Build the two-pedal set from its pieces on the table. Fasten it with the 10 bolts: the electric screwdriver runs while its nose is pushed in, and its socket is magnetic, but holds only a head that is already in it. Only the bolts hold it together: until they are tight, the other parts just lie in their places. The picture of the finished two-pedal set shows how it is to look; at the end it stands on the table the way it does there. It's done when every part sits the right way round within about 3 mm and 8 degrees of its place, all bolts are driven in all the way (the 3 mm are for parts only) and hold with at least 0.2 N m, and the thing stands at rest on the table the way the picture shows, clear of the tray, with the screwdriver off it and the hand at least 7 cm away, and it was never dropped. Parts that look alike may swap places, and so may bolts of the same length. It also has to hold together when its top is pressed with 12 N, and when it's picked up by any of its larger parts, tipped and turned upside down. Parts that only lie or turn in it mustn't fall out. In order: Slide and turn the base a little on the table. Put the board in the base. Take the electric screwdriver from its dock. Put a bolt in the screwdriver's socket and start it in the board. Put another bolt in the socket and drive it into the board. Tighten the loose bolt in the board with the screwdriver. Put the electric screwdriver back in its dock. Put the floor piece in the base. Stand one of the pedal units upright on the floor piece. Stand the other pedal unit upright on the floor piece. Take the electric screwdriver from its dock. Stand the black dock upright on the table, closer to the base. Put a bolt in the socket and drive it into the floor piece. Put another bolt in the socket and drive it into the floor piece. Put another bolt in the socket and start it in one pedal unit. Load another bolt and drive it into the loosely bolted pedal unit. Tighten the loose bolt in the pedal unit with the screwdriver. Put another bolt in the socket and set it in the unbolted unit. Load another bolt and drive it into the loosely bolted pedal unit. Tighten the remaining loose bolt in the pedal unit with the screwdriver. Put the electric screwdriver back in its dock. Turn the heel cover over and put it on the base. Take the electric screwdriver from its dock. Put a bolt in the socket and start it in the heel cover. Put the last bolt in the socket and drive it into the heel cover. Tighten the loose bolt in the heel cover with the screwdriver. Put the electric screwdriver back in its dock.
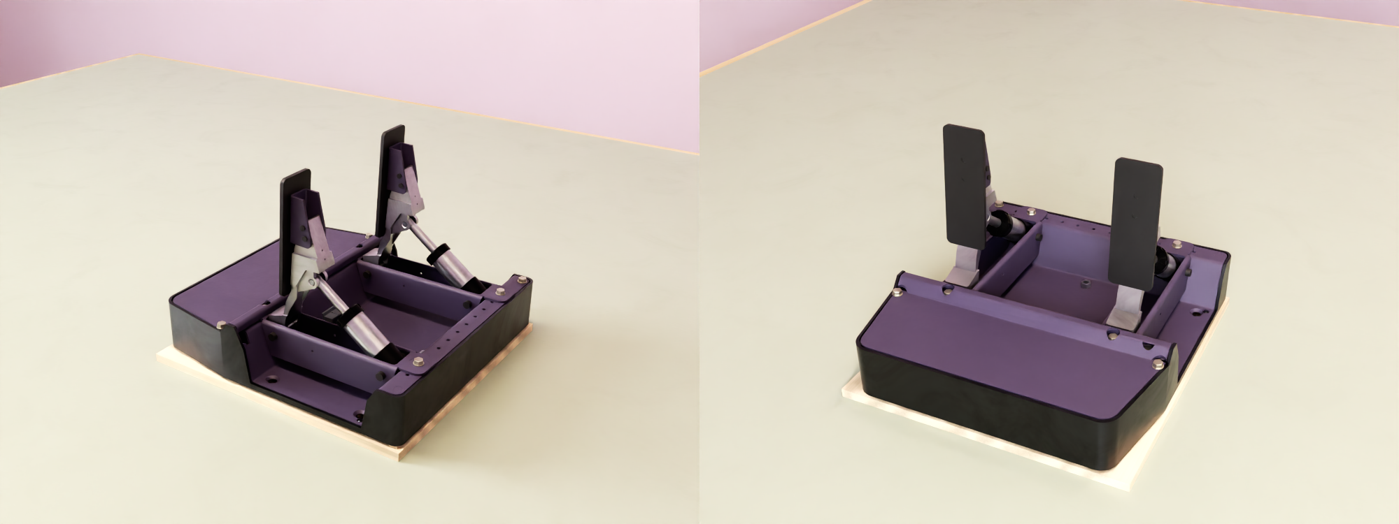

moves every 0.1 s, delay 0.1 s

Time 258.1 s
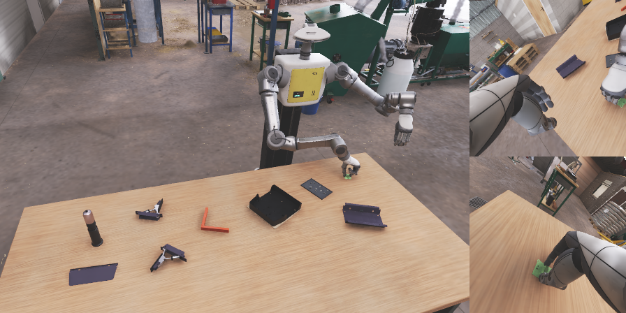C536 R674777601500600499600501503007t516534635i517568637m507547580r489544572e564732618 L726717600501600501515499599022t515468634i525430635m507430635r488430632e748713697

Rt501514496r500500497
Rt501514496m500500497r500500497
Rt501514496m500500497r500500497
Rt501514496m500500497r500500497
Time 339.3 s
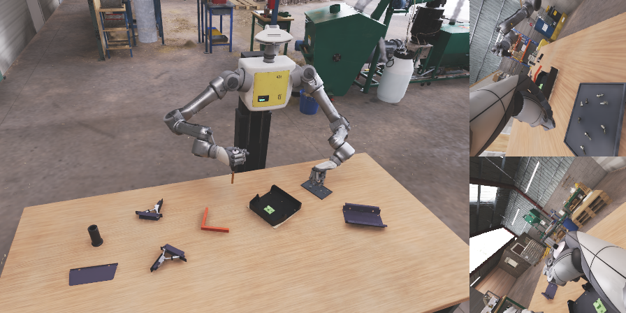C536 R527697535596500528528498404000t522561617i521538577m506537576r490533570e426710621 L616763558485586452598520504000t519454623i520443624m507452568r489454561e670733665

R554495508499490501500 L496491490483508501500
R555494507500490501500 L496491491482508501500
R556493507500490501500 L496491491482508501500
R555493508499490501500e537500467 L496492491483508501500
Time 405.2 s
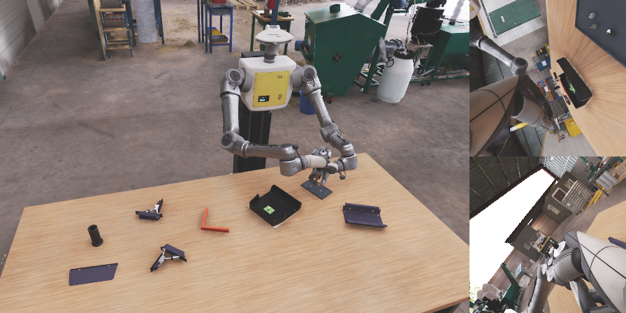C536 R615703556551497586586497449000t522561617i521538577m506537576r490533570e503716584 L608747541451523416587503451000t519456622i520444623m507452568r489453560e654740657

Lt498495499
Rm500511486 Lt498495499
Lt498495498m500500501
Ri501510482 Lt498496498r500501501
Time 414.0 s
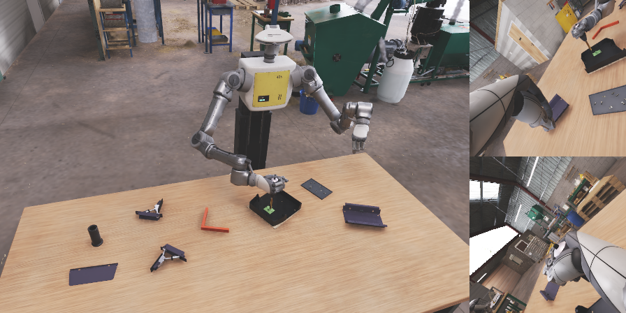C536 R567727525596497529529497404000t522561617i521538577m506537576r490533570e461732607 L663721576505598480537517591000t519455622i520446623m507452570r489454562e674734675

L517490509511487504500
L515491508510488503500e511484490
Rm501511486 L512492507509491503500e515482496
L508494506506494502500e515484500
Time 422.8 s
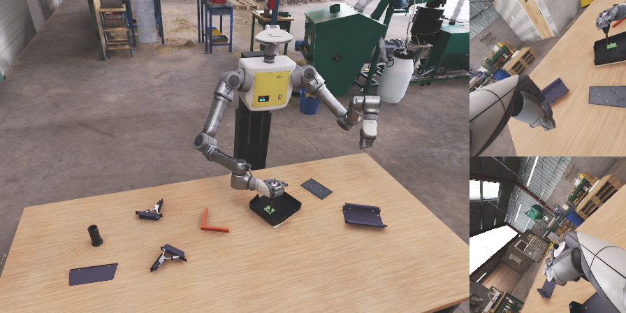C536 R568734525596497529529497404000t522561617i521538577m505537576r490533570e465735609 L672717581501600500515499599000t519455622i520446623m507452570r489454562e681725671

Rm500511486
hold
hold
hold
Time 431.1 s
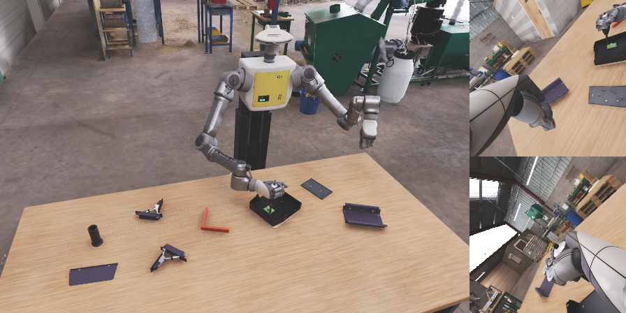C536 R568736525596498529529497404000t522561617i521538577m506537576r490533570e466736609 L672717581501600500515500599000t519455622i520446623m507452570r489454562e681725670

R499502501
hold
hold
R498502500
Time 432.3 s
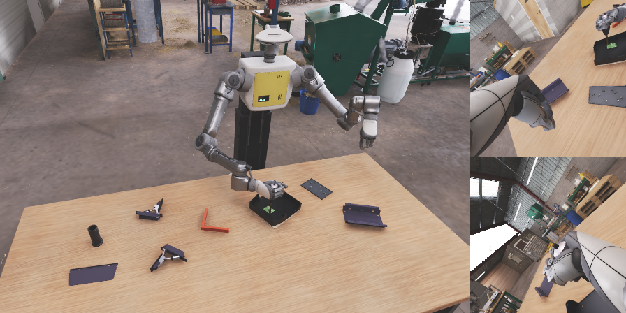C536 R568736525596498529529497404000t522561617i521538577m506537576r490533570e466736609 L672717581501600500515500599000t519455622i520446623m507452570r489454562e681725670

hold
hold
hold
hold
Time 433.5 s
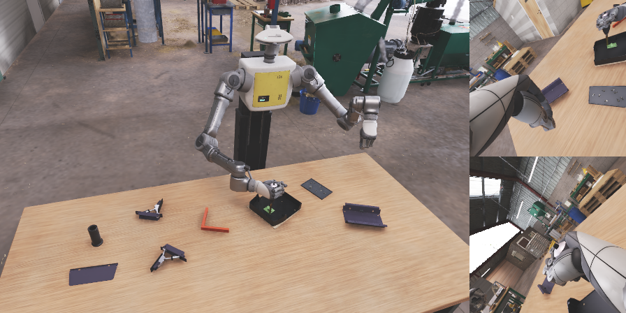C536 R567735526594497535534497406000t522561617i521538577m506537576r490533570e467736608 L672717581501600500515499599000t519455622i520446623m507452570r489454562e681725670

R500496500500502500500
R501495499500507501500
R502496498499508501500
R501497499499505501500
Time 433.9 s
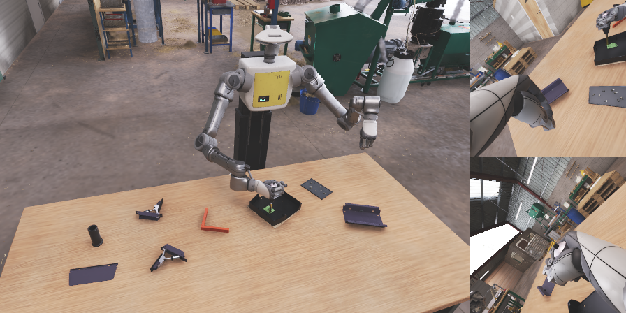C536 R567735525595497530530497404000t522561617i521538577m506537576r490533570e466736609 L672717581501600500515499599000t519455622i520446623m507452570r489454562e681725671

R500498502500499501500m500511486
R498498503500495501500
hold
R499496501
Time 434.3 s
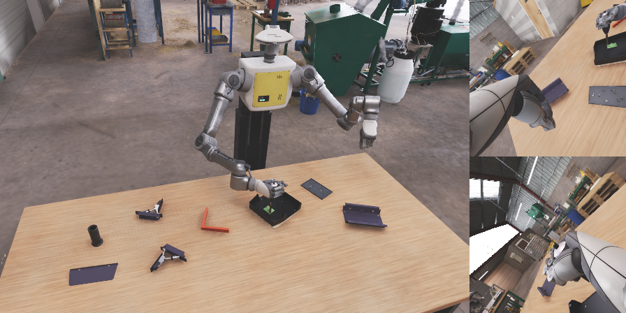C536 R567734525595497531531497405000t522561617i521538577m506537576r490533570e466736609 L672717581501600500515499599000t519455622i520446623m507452570r489454562e681725671

R500493501499502501500
R500490500499503501500
R500488501e495493496
R500488501
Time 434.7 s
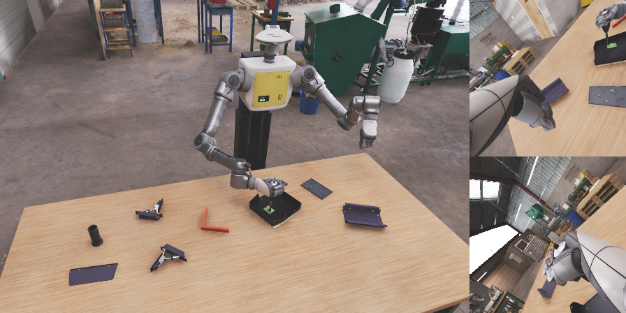C536 R567732525596497529529497404000t522561617i521538577m506537576r490533570e465735609 L672717581501600500515500599000t519455622i520446623m507452570r489454562e681725671

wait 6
Rr498513489
hold
hold
hold
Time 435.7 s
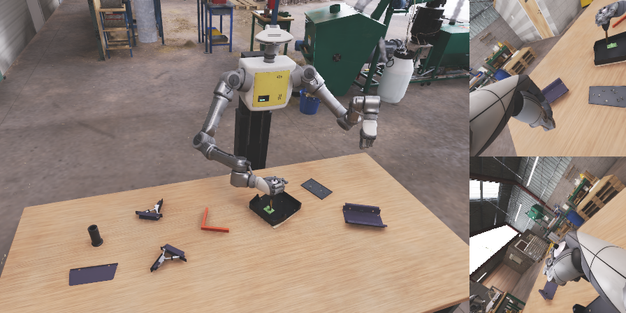C536 R567730525596497529529497404000t522561617i521538577m506537576r490534570e463733608 L672717581501600500515499599000t519455622i520446623m507452570r489454562e681725671

Ri501510483r499513489
hold
hold
hold
hold
Rr499513488
hold
Rm500511485
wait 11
R499497503
R498495504500499500500i502510482m501511486
R497494508500495500500
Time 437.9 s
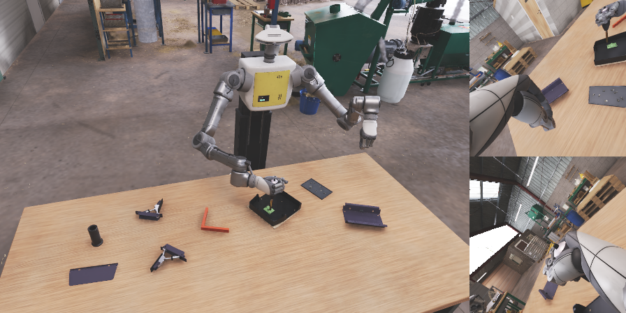C536 R567729525596497529529497404000t522561617i521538577m506537576r490533570e463733608 L672717581501600500515499599000t519455622i520446623m507452570r489454562e681725671

R496493512500491501500
R495494517500488501500
R494494522499485501500e500495494
R494496525499483501500
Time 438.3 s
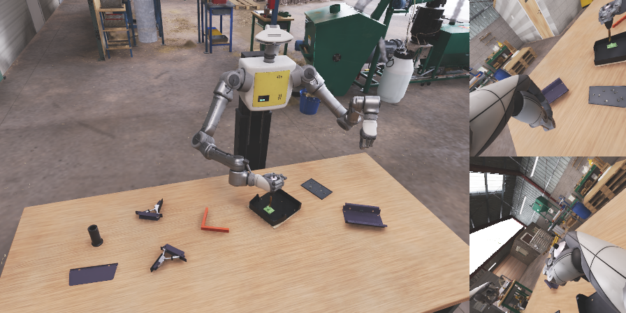C536 R565727533590497544544497410000t522561617i522538577m506537576r490533570e462732608 L672717581501600500515499599000t519455622i520446623m507452570r489454562e681725671

R494496525500482500500m500511486
R494499521500484500500
R495501516499488501500i501510482
R496503511499492501500
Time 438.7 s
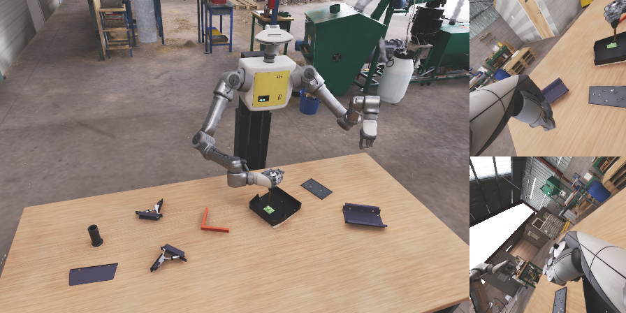C536 R563727541579496561561498420000t522561617i522538577m506537576r490533570e463732606 L672717581501600500515499599000t519455622i520446623m507452570r489454562e681725671

R498503507
R499502503499498500500
Rm499511486
R500499501
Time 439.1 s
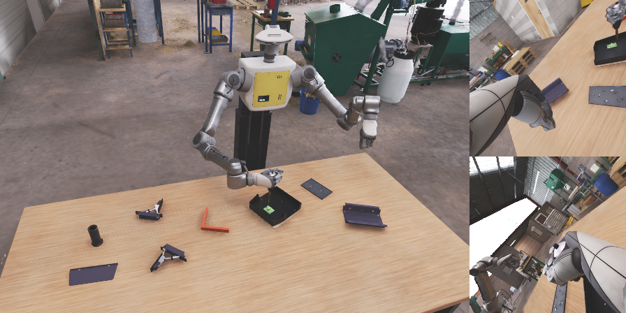C536 R563729543576496565565497424000t522561617i521538577m506537576r490533570e463732606 L672717581501600500515500599000t519455622i520446623m507452570r489454562e681725671

hold
hold
hold
hold
hold
Rm500511486
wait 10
Ri501510483
hold
hold
hold
hold
Rm501511486
hold
hold
R500503501
R500508501m500511486
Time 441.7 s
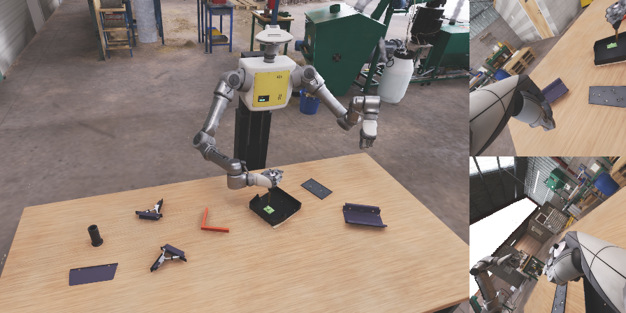C536 R563729543576496565565497424000t522561617i521538577m506537576r490533570e464732606 L672717581501600500515499599000t519455622i520446623m507452570r489454562e681725671

R500510501
R500508501
hold
hold
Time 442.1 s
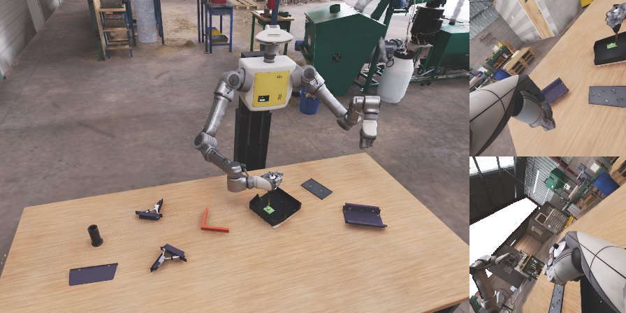C536 R563733543576496565565497424000t522561617i521538577m506537576r490533570e465733606 L672717581501600500515499599000t519455622i520446623m507452570r489454562e681725671

hold
hold
hold
hold
Rm499511486
hold
hold
hold
hold
hold
Rm500511486
Ri500510482
hold
hold
Ri501510482
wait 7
Rr500513489
Rm501511486
hold
R499499501
Ri501510482r499513488
Rm500511486
R500499501
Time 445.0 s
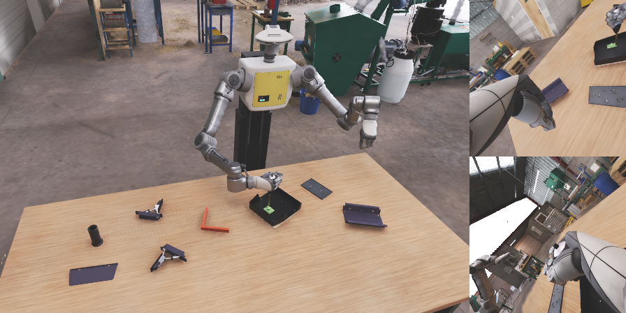C536 R563733543576496565565497424000t522561617i521538577m506537576r491533570e465733606 L672717581501600500515499599000t519455622i520446623m507452570r489454562e681725671

hold
hold
Rr498513489
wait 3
Rm499511486
R500500501
R500501501i502510482
R499501501
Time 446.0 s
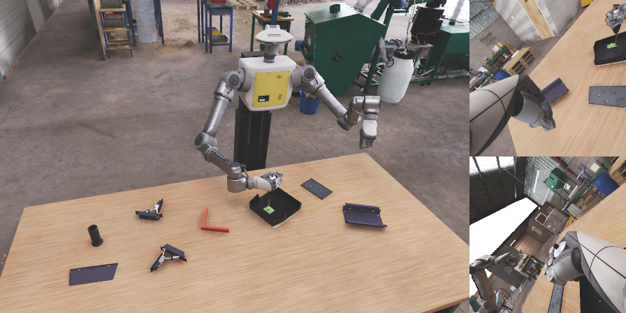C536 R563734543576496565565497424000t522561617i521538577m506537576r490533570e466733606 L672717581501600500515500599000t519455622i520446623m507452570r489454562e681725671

Rm500511486
hold
Rr499513488
Ri501510482
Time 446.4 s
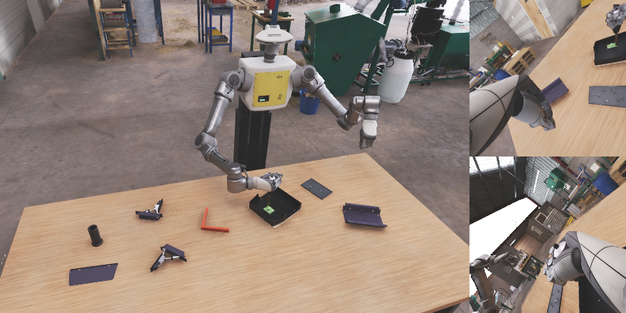C536 R563735543576497565565497424000t522561617i521538577m506537576r490533570e466733606 L672717581501600500515499599000t519455622i520446623m507452570r489454562e681725671

R500498502
hold
hold
hold
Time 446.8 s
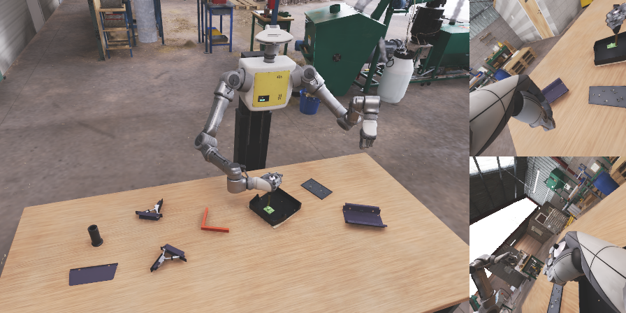C536 R563735543576496565565497424000t522561617i521538577m506537576r490533570e466734607 L672717581501600500515499599000t519455622i520446623m507452570r489454562e681725671

R500500502
R500502502
R500504502
Rm500511486
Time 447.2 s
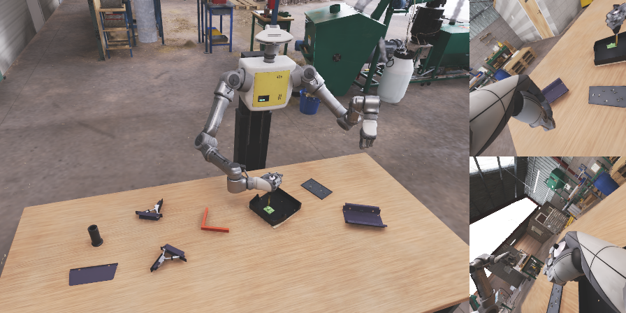C536 R563735543576497565565497424000t522561617i521538577m506537576r490533570e466734607 L672717581501600500515500599000t519455622i520446623m507452570r489454562e681725671

R500503501
hold
R499502501
hold
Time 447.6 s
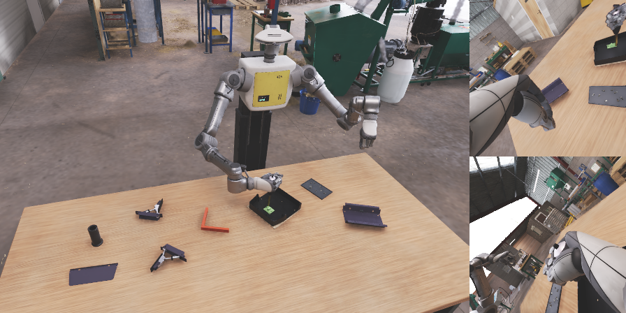C536 R563736544576498565565497424000t522561617i521538577m506537576r490533570e466734607 L672717581501600500515500599000t519455622i520446623m507452570r489454562e681725671

R499502501
hold
hold
Rr499513489
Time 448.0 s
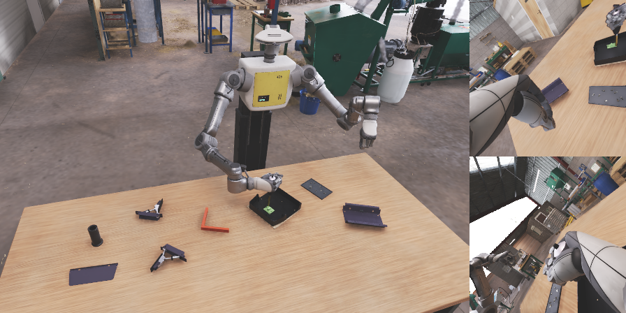C536 R563736544576498565565497424000t522561617i521538577m506537576r490533570e466734607 L672717581501600500515500599000t519455622i520446623m507452570r489454562e681725671

R499502501
hold
R499502501
hold
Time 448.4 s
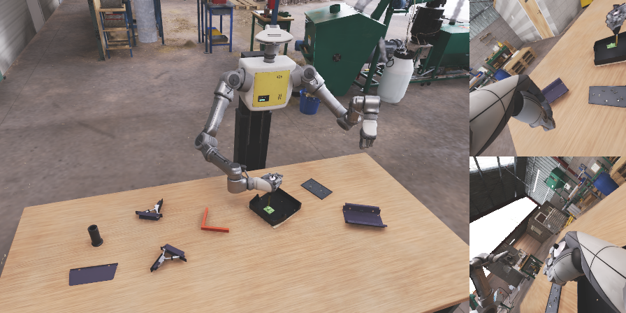C536 R563736544576498565565497424000t522561617i521538577m506537576r490533570e466734607 L672717581501600500515500599000t519455622i520446623m507452570r489454562e681725671

R499502501
hold
hold
R499502501
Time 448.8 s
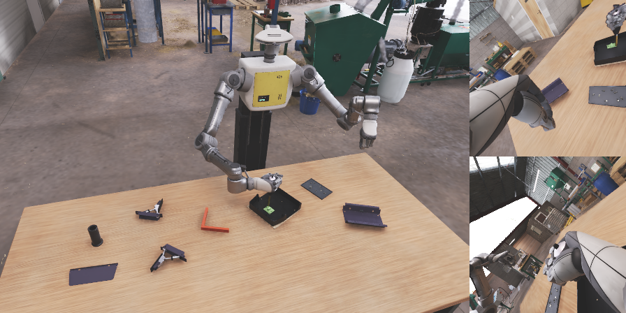C536 R563736544576498565565497424000t522561617i521538577m506537576r490533570e466734607 L672717581501600500515500599000t519455622i520446623m507452570r489454562e681725671

hold
hold
R499502500
hold
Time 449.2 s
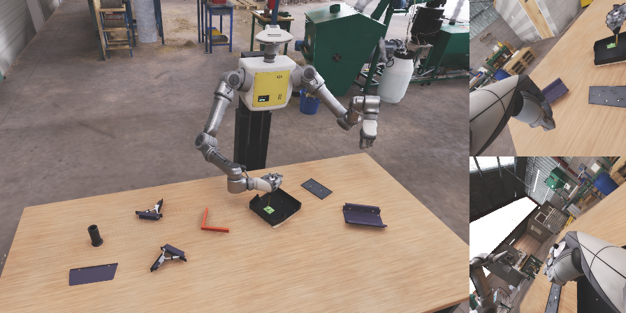C536 R563736543576498565565497424000t522561617i521538577m506537576r490533570e466734607 L672717581501600500515500599000t519455622i520446623m507452570r489454562e681725671

R499502501
hold
hold
hold
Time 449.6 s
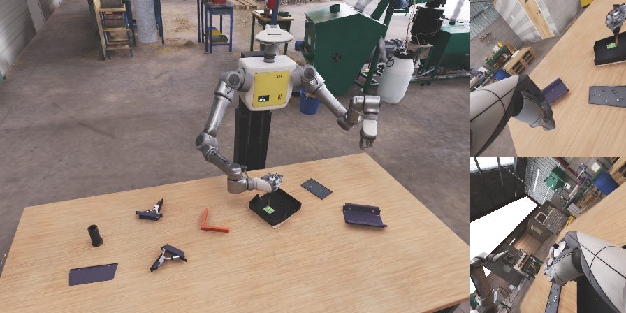C536 R563736543576498565565497424000t522561617i521538577m506537576r490533570e467734606 L672717581501600500515500599000t519455622i520446623m507452570r489454562e681725671

R499503501
hold
hold
hold
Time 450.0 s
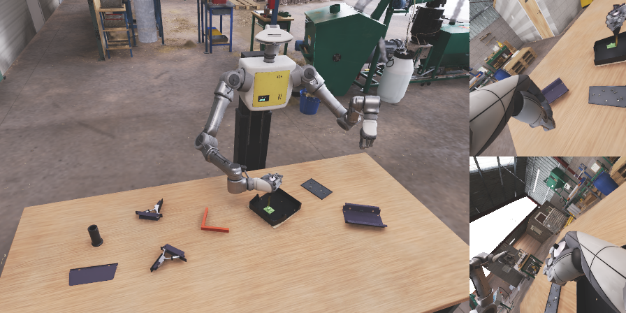C536 R563736543576498565565497424000t522561617i521538577m506537576r490533570e467734607 L672717581501600500515500599000t519455622i520446623m507452570r489454562e681725671

Ri500510482
hold
hold
hold
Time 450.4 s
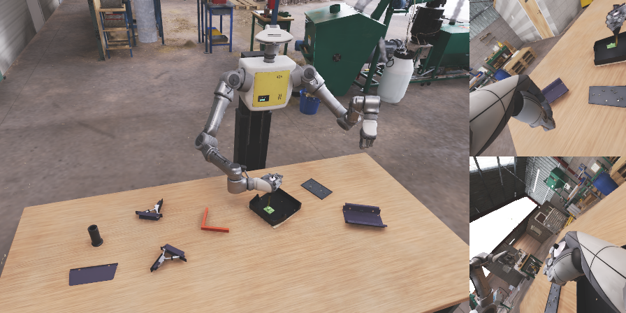C536 R563736544576498565565497424000t522561617i521538577m506537576r490533570e467734607 L672717581501600500515500599000t519455622i520446623m507452570r489454562e681725671

R499501500
R498499500e501498497
R497497500501499499500
R497496501501497499500i501510482
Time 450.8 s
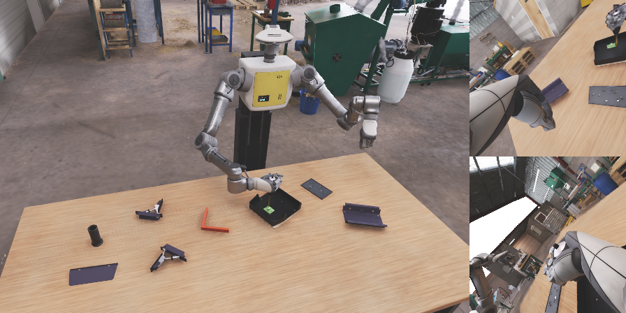C536 R563736543576498565565497424000t522561617i521538577m506537576r490534570e466733606 L672717581501600500515500599000t519455622i520446623m507452570r489454562e681725671

R496497502500495500500
R497496502500494500500r499513488
R498496502500496500500
R500496501500502500500
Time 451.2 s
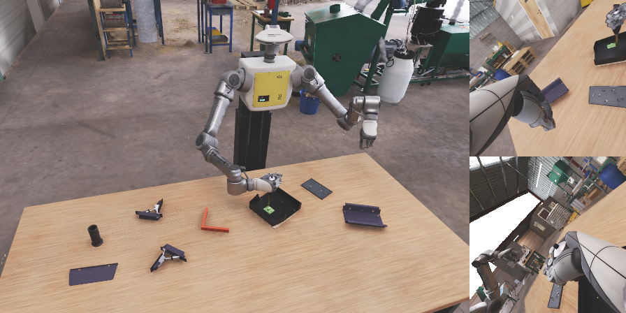C536 R562735544571497570570497429000t522561617i521538577m506537576r490533570e467732604 L672717581501600500515499599000t519455622i520446623m507452570r489454562e681725671

R502497500499506501500
R502497499499508501500
R502497499499506501500
R499498501500500500500
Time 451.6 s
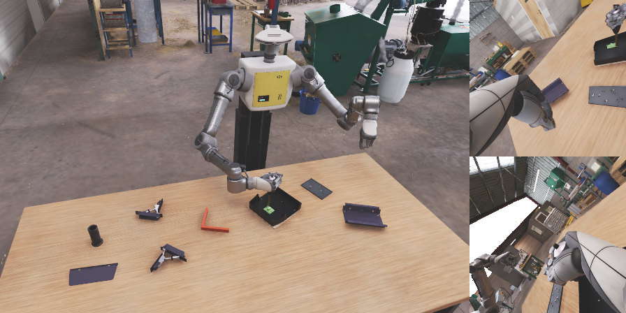C536 R563734543576497564564497423000t522561617i521538577m506537576r490533570e466733606 L672717581501600500515500599000t519455622i520446623m507452570r489454562e681725671

R498499503500495500500
R498498502
R499496502
R500494501499502501500
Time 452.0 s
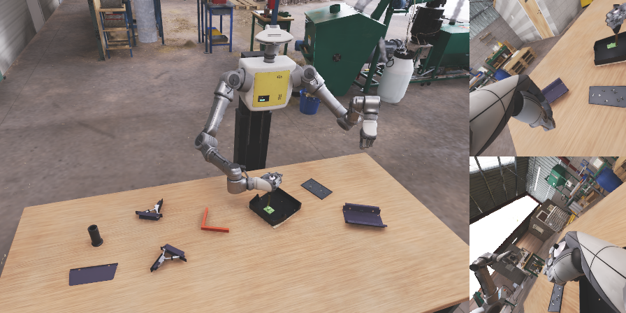C536 R562734543574496567567497426000t522561617i521538577m506537576r490533570e466733605 L672717581501600500515499599000t519455622i520446623m507452570r489454562e681725671

R501491501499503501500
R501488501i502510482
R500488501
R500491501
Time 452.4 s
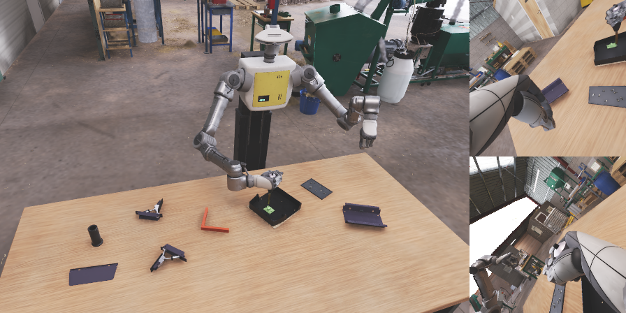C536 R563731543576497565565498424000t522561617i521538577m506537576r490533570e465732606 L672717581501600500515500599000t519455622i520446623m507452570r489454562e681725671

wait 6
Rr498513489
Ri501510482
hold
Rm501512486
hold
hold
hold
hold
Rr499513488
Rm500512486
hold
hold
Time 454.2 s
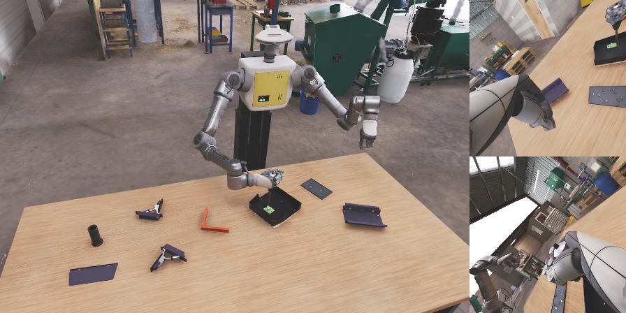C536 R563729543576497565565498424000t522561617i521538577m506537576r490533570e464732606 L672717581501600500515499599000t519455622i520446623m507452570r489454562e681725671

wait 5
Rr499513489
Rm499512486
hold
hold
hold
R500497499
R500496497
R501494490
R501494482499499500500
